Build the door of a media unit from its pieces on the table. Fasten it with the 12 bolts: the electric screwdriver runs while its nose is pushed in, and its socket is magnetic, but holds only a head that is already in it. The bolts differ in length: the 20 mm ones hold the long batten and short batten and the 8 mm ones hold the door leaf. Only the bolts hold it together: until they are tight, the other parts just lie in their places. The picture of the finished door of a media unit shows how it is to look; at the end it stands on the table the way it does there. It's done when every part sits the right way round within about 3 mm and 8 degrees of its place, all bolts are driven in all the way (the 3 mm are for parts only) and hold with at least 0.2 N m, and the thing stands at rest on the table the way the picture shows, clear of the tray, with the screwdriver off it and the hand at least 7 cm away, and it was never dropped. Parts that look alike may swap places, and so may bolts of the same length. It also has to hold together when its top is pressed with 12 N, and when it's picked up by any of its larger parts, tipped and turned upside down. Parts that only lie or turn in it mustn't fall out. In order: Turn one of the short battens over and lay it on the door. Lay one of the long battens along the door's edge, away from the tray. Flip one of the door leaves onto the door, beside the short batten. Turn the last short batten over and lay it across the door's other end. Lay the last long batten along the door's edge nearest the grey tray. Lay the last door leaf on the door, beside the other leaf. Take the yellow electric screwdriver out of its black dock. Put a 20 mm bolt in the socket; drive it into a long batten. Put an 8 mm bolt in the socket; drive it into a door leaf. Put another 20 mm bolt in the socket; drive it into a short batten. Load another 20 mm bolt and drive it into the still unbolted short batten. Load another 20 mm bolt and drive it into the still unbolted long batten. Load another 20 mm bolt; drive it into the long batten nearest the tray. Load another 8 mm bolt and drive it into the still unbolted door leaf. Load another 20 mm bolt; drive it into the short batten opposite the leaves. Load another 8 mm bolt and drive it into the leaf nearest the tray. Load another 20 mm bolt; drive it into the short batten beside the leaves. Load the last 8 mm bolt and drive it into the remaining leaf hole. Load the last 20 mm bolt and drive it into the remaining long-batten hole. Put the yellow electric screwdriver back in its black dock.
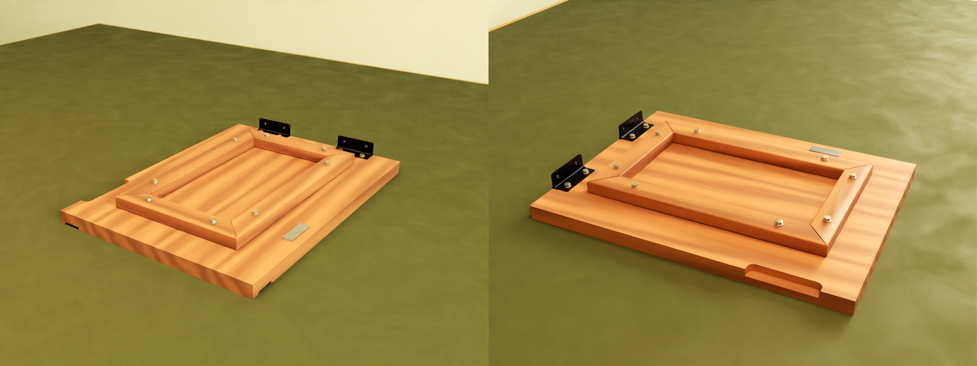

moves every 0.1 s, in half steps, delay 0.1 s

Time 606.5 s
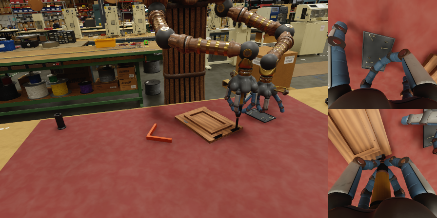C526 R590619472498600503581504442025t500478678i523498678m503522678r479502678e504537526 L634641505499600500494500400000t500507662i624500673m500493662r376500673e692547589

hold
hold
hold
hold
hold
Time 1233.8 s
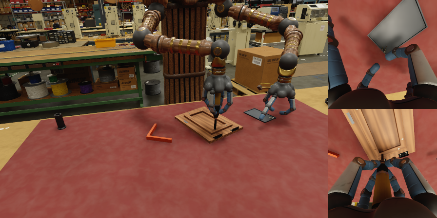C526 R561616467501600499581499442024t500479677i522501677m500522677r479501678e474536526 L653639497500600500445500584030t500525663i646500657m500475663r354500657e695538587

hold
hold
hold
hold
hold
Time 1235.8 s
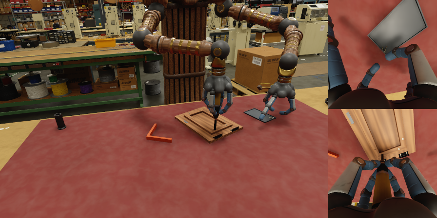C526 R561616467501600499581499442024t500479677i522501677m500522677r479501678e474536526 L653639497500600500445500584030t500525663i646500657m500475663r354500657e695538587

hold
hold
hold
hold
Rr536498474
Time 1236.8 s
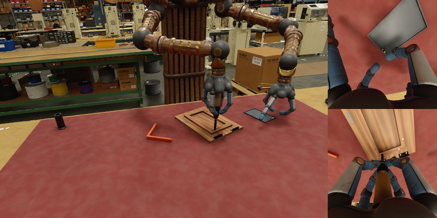C526 R561616467501600498582498442024t500479677i523500678m502522677r480502678e474536526 L653640496500600500445500584030t500525663i646500657m500475663r354500657e695538587

L498526500
L498528500
L498526500
L498520500
Ri463503475 L498512500
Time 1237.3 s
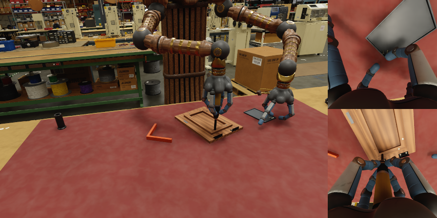C526 R561616467501600499582499442024t500479677i523500678m501522677r480502678e474536526 L653647496500600500445499584030t500525663i646500657m500475663r354500657e693542587

Rr535495475 L498506500
Rm496464475 L498502500
hold
hold
hold
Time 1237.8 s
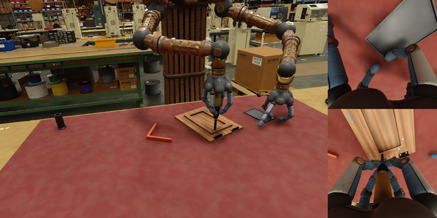C526 R561616467501600499582499442024t500479677i523500678m501522677r480502678e474536526 L653649496500600500445500584030t500525663i646500657m500475663r354500657e692544587

hold
Rr535495475
Rt501525485
Rt501525485
L500500498
Rt501525484 L502498496
Rt501525484 L501498494
Rt501525484 L503498492
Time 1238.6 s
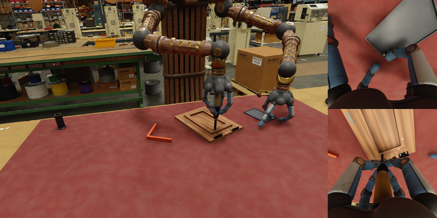C526 R561616467501600499582499442024t500479677i523501677m501522677r480502678e474536526 L653649495500600500445500584030t500525663i646500657m500475663r354500657e692544586

Rt501525484 L505498489500500498500
Rt501525484 L507498487e490496485
Rt501525484 L508500487
Rt501525484 L512502484t500495497
Rt501525484 L514504482t500492497
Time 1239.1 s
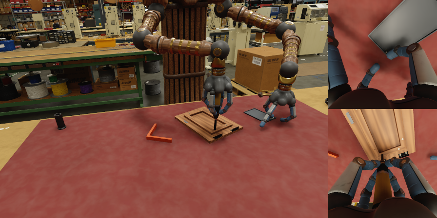C526 R561616467501600498582498442024t500479677i523501677m500522677r480502678e474537526 L654648493500600501445499584036t500531666i646500657m500475663r354500657e690543584

Rt501525484 L514504482t500489495
Rt501525484 L514504484t500487494
Rt501525484 L510504487t500485493
Rt501525484 L509502489t500484492
Rt501525484 L507494493t500484492
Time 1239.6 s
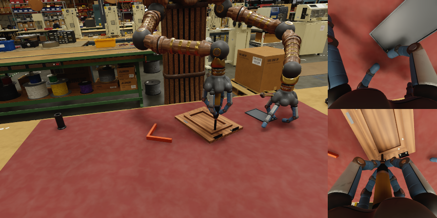C526 R561616467501600498582498442024t500479677i523501677m500522677r480502678e474537526 L655648491500600501445499584036t500531666i646500657m500475663r354500657e689543583

Rt501525484 L506482497t500485492
Ri464499475m500464475r536498474 L504466500t500492495
L500452502t500505503e508472499
L500444500t500509505
L498442500
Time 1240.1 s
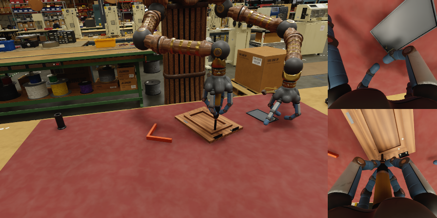C526 R562616467501600499581499442024t500479677i523500677m501522677r480502678e474536526 L657642490500600500445500584022t500517659i646500657m500475663r354500657e692539583

L498450500
L498462500
L498478498t500501500e497486492
Rm499464475
Ri464500475
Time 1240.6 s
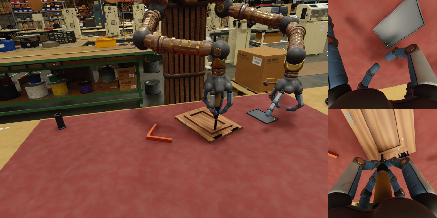C526 R561616467501600499581499442024t500479677i523500677m501522677r480502678e474536526 L657630490501600500445500584030t500525663i646500657m500475663r354500657e694533584

hold
hold
hold
hold
hold
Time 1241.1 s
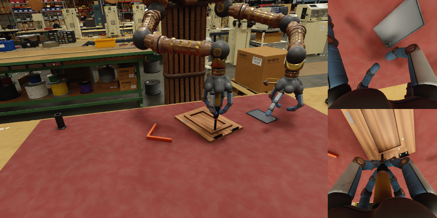C526 R561616467501600499581499442024t500479677i523500677m501522677r480502678e474536526 L657630490500600500445500584030t500525663i646500657m500475663r354500657e694533584

Rm498464475
hold
hold
hold
Ri464501475
Rr536497474
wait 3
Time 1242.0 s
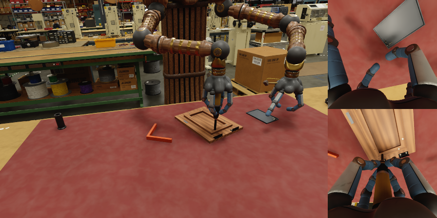C526 R561616467501600499581499442024t500479677i523500677m501522677r480502678e474536526 L657630490500600500445500584030t500525663i646500657m500475663r354500657e694533584

hold
hold
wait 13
Lm500501500
L496498502500504500500t500494500m500506500
L495498507500514500500t500488500m500512500
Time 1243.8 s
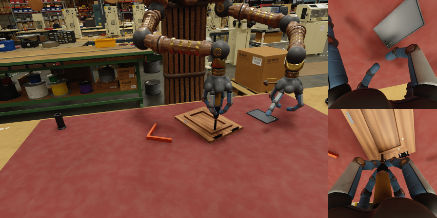C526 R561616467501600499581499442024t500479677i523500677m501522677r480502678e474536526 L657630490500600500445500584029t500525663i646500657m500476663r354500657e694533584

L493500511500528500500t500499500m500501499r500500501
L490502515500540500500t500495496i496500503m500509494r502500502
L489502522500552500500t500489492i493500506m500517487r506500505e504494502
L487502526500564500500t500482488i492500506m500525482r507500506
L485502528500570500500t500486491i492500506m500520485r508500506
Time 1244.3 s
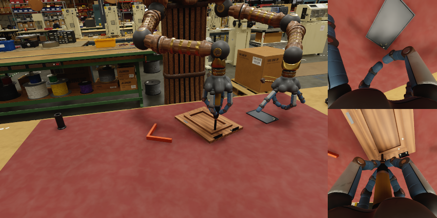C526 R561616467501600499581499442024t500479677i523500677m501522677r480502678e474536526 L655631494500600500479500598000t500511657i641500661m500492655r358500660e695532585

L483504528500570500500t500492495i492500506m500513491r508500506e504492503
L483504528502570500500t500493496i492500505m500511492r508500506
L483502526502570500500t500494497i492500505m500510494r508500505
Rr536496474 L483502528500570500500t500496498i492500505m500507495r508500505e504494502
L485502526500572500500t500504505i515500489m500493506r486500490
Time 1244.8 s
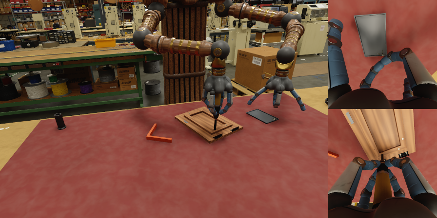C526 R561616467501600499581498442024t500479677i523500677m501522677r480502678e474536526 L651632501500600500545500589000t500509658i629500669m500494657r369500669e698530588

Ri464500475m499464475r536498474 L483502526502572500500m500493506
L483502528502570500500i516500488e502488500
L483500528500570500500
L483500528500570500500r497500497
L483502528500570500500e502490500
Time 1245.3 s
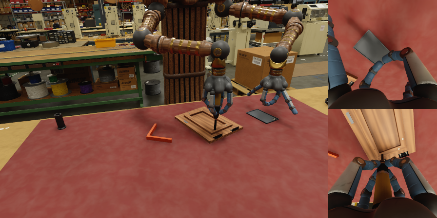C526 R561616467501600499581499442024t500479677i523500677m501522677r480502678e474536526 L647633509500600500592500540005t500512663i646500658m500488663r356500660e700526590

L483502528500570500500
L483500528502570500500
L482500530502570500500e502486496
L481498528500572500500
L483498528500572500500
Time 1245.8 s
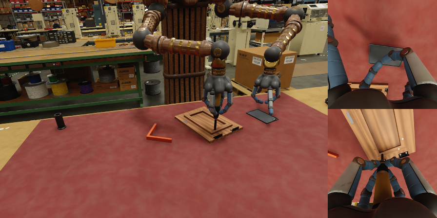C526 R561616467501600499581498442024t500479677i523500677m501522677r480502678e474537526 L642634516500600500597500474005t500512663i646500657m500487663r356500660e702522591

L485500526502570500500e498486496
L483504528502570500500
L483508528500568500500
L485512526500564500500e497494494
L488516520500556500500
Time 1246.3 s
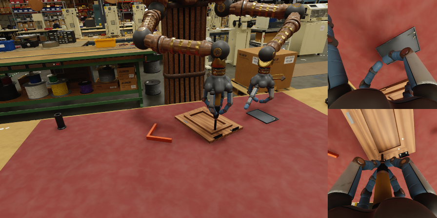C526 R561616467501600499581498442024t500479677i523500677m501522677r480502678e474536526 L638635524500600500559500420005t500512663i646500657m500487663r356500660e703519592

L490520513500544500500
L491520511502528500500
L495516509500514500500
L497510504500506500500
hold
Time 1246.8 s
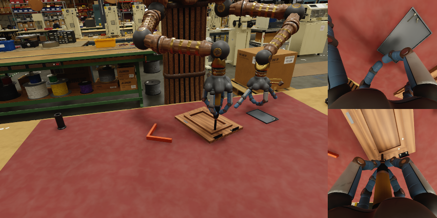C526 R561616467501600499581499442024t500479677i523500677m501522677r480502678e474536526 L637640527500600500532500405005t500512663i646500657m500487663r356500660e702519590

hold
hold
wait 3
Le503524510
Le509550523
Le508562529
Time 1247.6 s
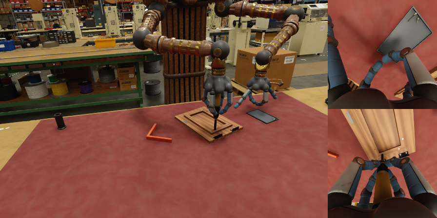C526 R561616467501600499581498442024t500479677i523500677m501522677r480502678e474536526 L637640527500600500532500405005t500512663i646500657m500487663r357500660e702521591

Le504564530
Le499562528
Le497564527
Le495564527
Le491564525
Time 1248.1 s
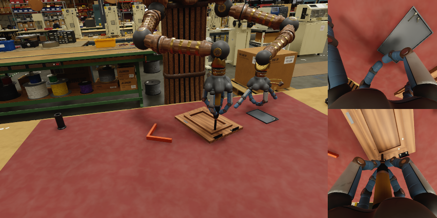C526 R561616467501600499581498442024t500479677i523500677m501522677r480502678e474536526 L637640527500600500532500405005t500512663i646500657m500487663r357500660e703538600

Le487572530
Le485568526
Le483562522
Le479562523
Le474560521
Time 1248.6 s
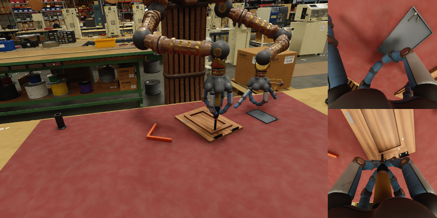C526 R561616467501600499581498442024t500479677i523500677m501522677r480502678e474536526 L637640527500600500532500405005t500512663i646500657m500487663r357500660e701555608

Le472558519
Le470558518
Le468556518
Le470550516
hold
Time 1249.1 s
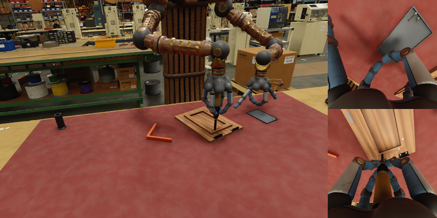C526 R561616467501600499581498442024t500479677i523500677m501522677r480502678e474536526 L637640527500600500532500405005t500512663i646500657m500487663r357500660e693571614

hold
hold
L498500500500500500500
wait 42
L500500502
L500504502
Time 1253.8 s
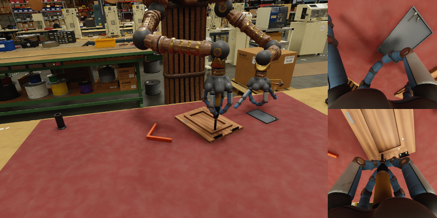C526 R561616467501600499581498442024t500479677i523500677m501522677r480502678e474536526 L637640527500600500532500405005t500512663i646500657m500487663r357500660e691574615

L502512502500502500500
L504520502500504500500
L506524501498506500500
L506526501498506500500
L504526500
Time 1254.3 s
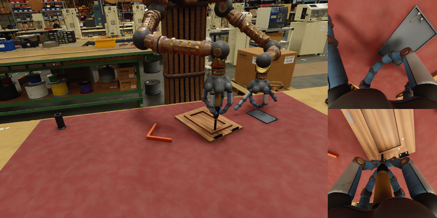C526 R561616467501600499581498442024t500479677i523500677m501522677r480502678e474536526 L638645527500600500529500404005t500512663i646500657m500487663r357500660e691575617

L502520500500502498500
L500512502
L500506502
hold
L498500500
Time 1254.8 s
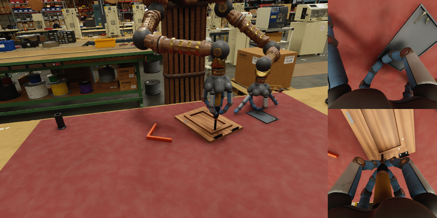C526 R561616467501600499581498442024t500479677i523500677m501522677r480502678e474536526 L639650527500600500527500404005t500512663i646500657m500487663r357500660e691576617

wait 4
Lt500498500m500502500r497500498
Lt500495500m500505500
hold
Lm500501500
Lt500500499i497500503m500503497r502500502
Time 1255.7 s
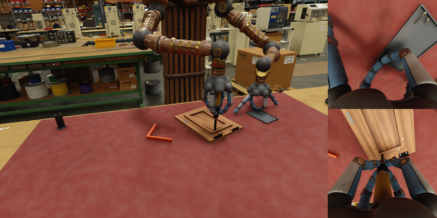C526 R561616467501600499581498442024t500479677i523500677m501522677r480502678e474536526 L639650527500600500527500404000t500508663i646500657m500489664r355500658e691576617

L500500498i494500506r506500505
L499500494t500499499i492500506m500505497r508500506
L503500490t500498499i495500504r508500506
L504502485r507500505
L506502481i502500498
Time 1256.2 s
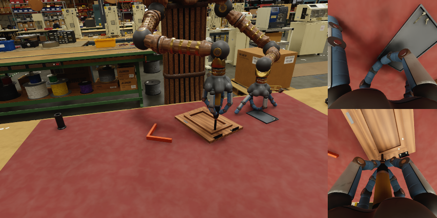C526 R561616467501600498581498442024t500479677i523500677m501522677r480502678e474536526 L639650526500600500527500404000t500507662i636500666m500487665r362500664e691576617

L506504479m500509495r504500503
L506504481r503500502
L506504485498500500500
L505504487
Li505501496
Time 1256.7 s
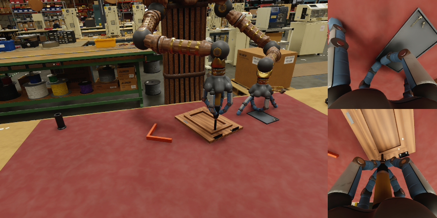C526 R561616467501600498581498442024t500479677i523500677m501522677r480502678e474536526 L640650523500600500527500404004t500506661i633499668m500483667r368500668e690575614

hold
hold
hold
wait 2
Li504500497
Lt500501500i503500498m500510494r499501500
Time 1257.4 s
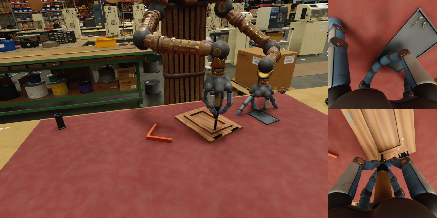C526 R561616467501600498581498442024t500479677i523500677m501522677r480502678e474536526 L640650523500600500527500404003t500506661i634500668m500484667r368499668e690575614

Lt500503501i512500490m500508495r497501498
Lt500506502i506500495m500505496r489500492
Lt500506501i505500496m500503496r487500490
Li505500496m500504496
Li505500496m500506496
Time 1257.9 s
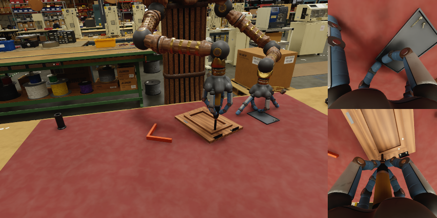C526 R561616467501600499581498442024t500479677i523500677m501522677r480502678e474536526 L640650522500600500527500404011t500512663i640500663m500482666r356500660e690575614

Li505500496m500507495
Li504500497m500508495
Lm499509494
Lm499510494
Lm499511494
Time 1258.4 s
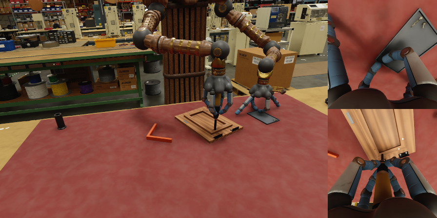C526 R561616467501600499581498442024t500479677i523500677m501522677r480502678e474536526 L640650523500600500527500404012t500513662i645500658m500482665r354500657e690575614

Lm500512493
Lt500499499m500507495r501500501
L502496498t500500501m500505497r501500500
L502492498m500505497
L500484498t500500501m500506497r499500499
L498474498m500507496r497500497
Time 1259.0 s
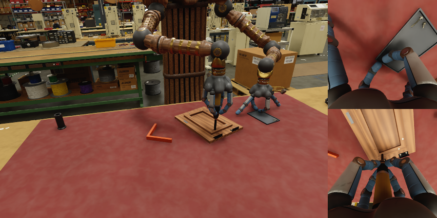C526 R561616467501600499581498442024t500479677i523500677m501522677r480502678e474536526 L640649522500600500527500404011t500513663i646500657m500483665r358500661e690575614

L496464498m500508496r497500497
L494462501m500501500r495500496
L494468501m500498501r497500497
L496478500
L496488500r496500496
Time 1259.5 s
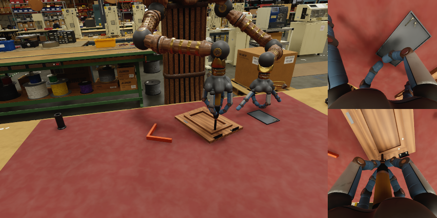C526 R561616467501600499581498442024t500479677i523500677m501522677r480502678e474536526 L639641522500600499527499404005t500513663i646500657m500489662r357500661e692572613

hold
Lr495500496
Lr495500496
Lr496500496
Lr499500499
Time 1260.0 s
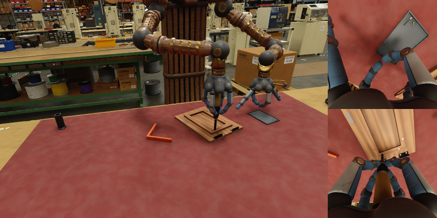C526 R561616467501600499581498442024t500479677i523500677m501522677r480502678e474536526 L639640522500600499527500404006t500513663i646500657m500487663r355500659e692572613

Lr498500498
hold
hold
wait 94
L494500501500504500500
L488500499500508500500
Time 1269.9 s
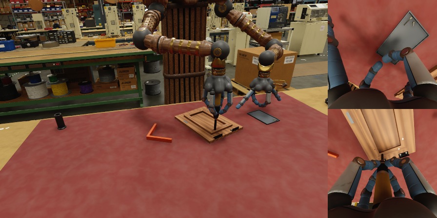C526 R561616467501600499581498442024t500479677i523500677m501522677r480502678e474536526 L639640522500600500527500404006t500513663i646500657m500487663r356500659e692572613

L482498500500510500500
L480498500502512500500
L482500500502512500500
L482500498500510500500
L486498500500508500500
